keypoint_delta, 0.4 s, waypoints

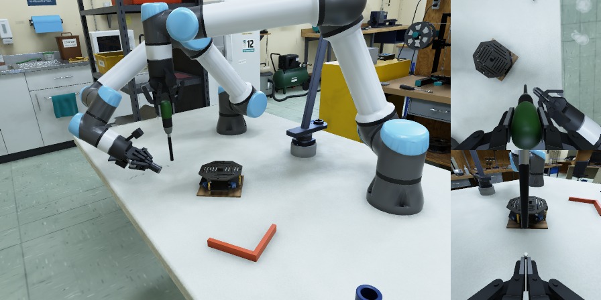R -262 466 1004, 83 55 -7, -10 1 -100, 2. L -198 262 998, 0 100 0, -88 0 -48, 36. Camera 1295, -2 38 92, 100 5 0

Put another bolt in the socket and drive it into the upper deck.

R536500496499499493500499502 L500499500509500505492500495
